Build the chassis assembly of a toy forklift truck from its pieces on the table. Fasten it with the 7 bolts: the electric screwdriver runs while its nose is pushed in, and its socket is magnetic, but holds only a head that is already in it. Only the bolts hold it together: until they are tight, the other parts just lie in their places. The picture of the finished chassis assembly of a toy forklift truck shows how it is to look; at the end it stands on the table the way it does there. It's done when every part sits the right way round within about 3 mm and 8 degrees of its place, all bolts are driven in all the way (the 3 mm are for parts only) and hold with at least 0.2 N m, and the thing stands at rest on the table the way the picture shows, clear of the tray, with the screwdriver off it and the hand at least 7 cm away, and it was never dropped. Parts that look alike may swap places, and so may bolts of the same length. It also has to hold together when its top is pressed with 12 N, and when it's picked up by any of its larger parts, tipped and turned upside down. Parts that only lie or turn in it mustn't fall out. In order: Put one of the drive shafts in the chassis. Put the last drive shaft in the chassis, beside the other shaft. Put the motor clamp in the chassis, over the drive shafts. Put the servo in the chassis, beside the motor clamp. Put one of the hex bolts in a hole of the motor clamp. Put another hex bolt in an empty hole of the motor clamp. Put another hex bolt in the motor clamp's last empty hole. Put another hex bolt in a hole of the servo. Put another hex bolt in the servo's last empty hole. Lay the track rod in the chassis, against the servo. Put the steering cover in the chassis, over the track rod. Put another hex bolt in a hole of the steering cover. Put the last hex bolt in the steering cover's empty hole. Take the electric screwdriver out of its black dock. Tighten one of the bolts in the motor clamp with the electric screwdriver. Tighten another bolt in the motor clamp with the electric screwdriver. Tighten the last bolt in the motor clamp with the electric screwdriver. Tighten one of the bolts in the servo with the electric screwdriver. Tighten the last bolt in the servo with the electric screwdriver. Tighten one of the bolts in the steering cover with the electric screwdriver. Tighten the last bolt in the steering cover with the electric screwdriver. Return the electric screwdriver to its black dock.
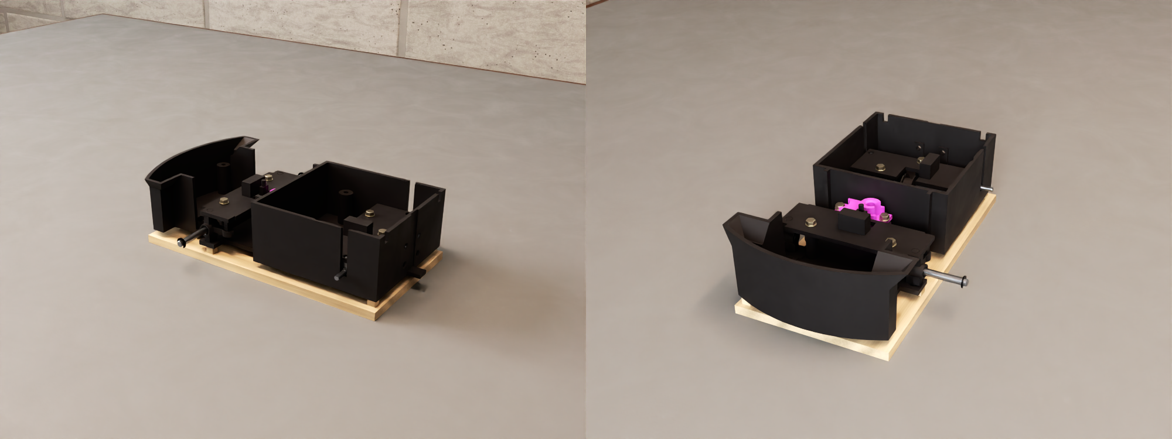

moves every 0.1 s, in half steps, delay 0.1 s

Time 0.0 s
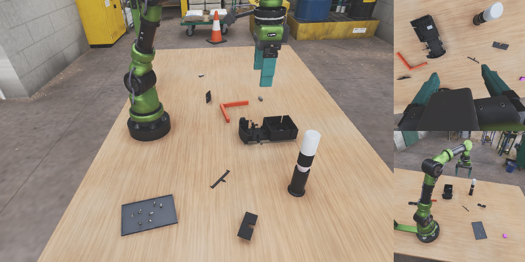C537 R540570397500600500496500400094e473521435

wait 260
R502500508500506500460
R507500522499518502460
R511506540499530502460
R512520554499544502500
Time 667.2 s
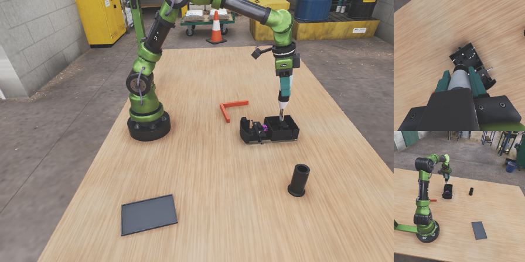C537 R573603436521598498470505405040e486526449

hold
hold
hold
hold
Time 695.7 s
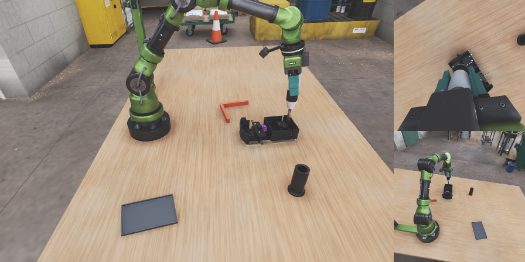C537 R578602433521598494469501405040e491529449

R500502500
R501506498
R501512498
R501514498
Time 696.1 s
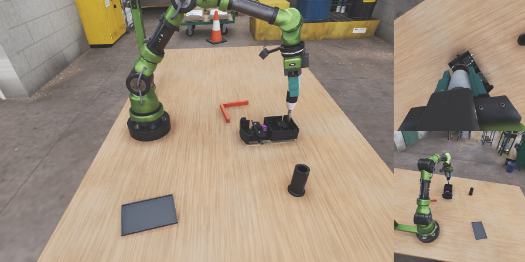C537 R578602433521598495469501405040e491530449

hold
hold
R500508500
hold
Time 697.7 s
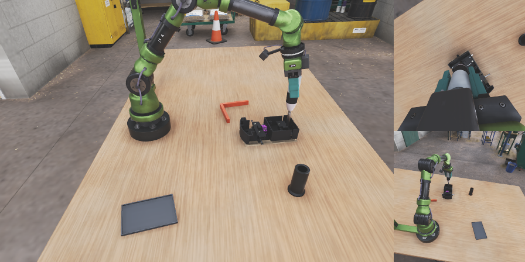C537 R578603433521598495469501405040e491530449

hold
hold
hold
hold
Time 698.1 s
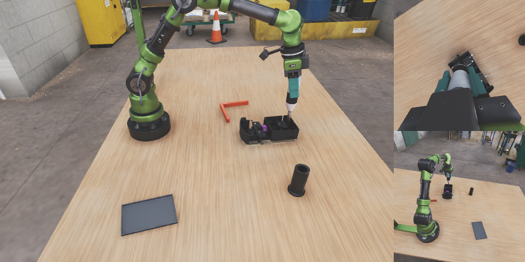C537 R578603433521598495469501405040e491530449

hold
hold
hold
hold
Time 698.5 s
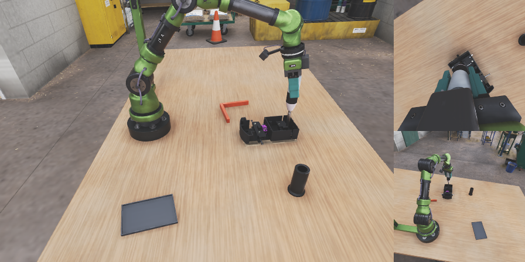C537 R578603433521598495469501405040e491530449

hold
hold
hold
hold
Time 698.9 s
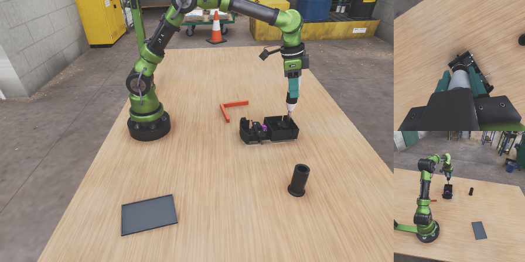C537 R578603433521598495469501405040e491530449

hold
hold
hold
hold
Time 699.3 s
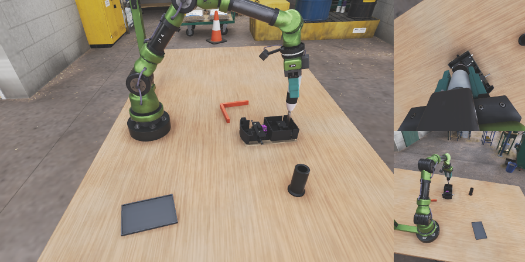C537 R578603433521598495469501405040e491530449

hold
hold
hold
hold
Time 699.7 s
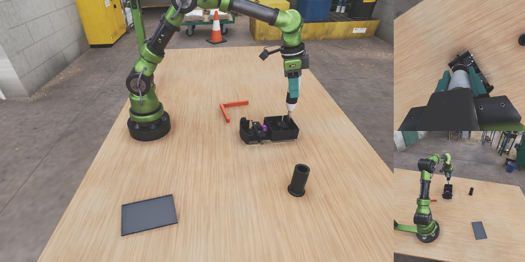C537 R578603433521598495469501405040e491530449

hold
hold
hold
R503508499501500503500
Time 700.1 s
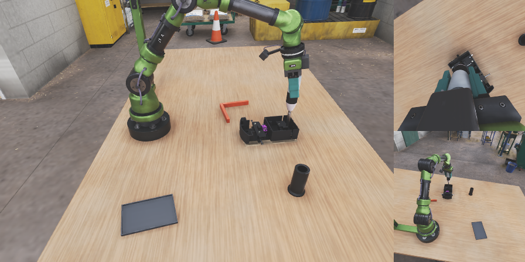C537 R578603433521598495469501405040e491530449

R507508499502500508500
R507508499
hold
hold
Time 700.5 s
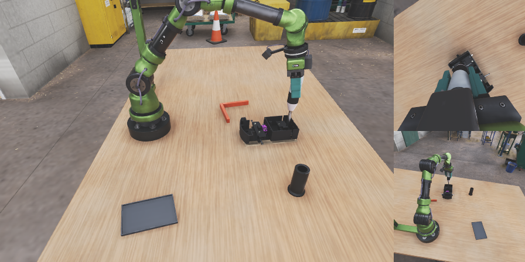C537 R580603432518598495469501405040e494532448

hold
hold
R500508500
hold
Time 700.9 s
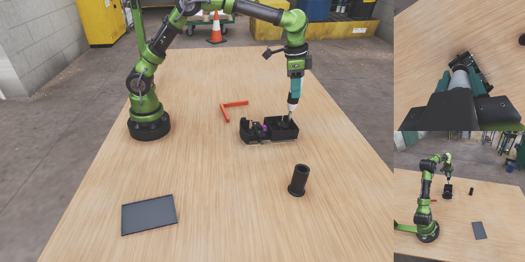C537 R580604432518598495469501405040e494532448

hold
R499508502
hold
hold
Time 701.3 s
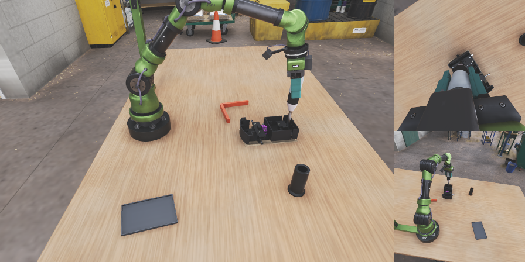C537 R580604432518598496469501405040e494532448

R500508500
hold
hold
hold
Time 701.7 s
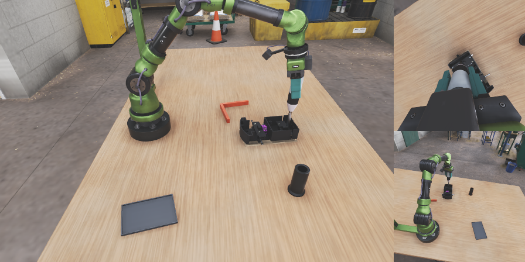C537 R580604432518598496469501405040e494532448

hold
hold
hold
hold
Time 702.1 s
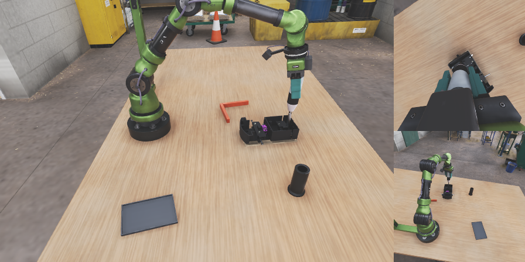C537 R580604432518598496469501405040e494532448

hold
hold
R500508500
hold
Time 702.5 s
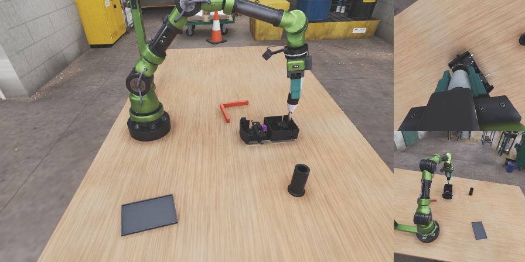C537 R580604432518598496469501405040e494532448

R502508501
hold
R500508500
hold
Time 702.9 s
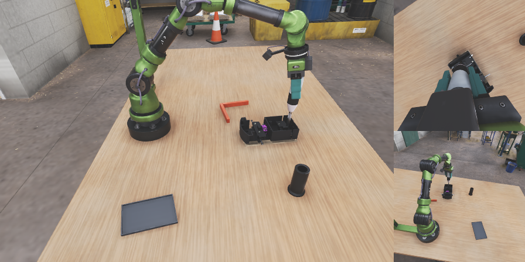C537 R580604432517598496470501405040e495532448

hold
hold
hold
hold
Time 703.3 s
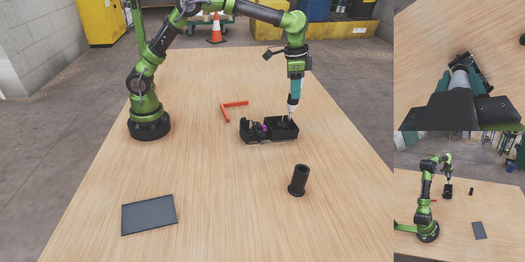C537 R580604432518598496469501405040e494532448

hold
hold
R499508502
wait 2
R499508502
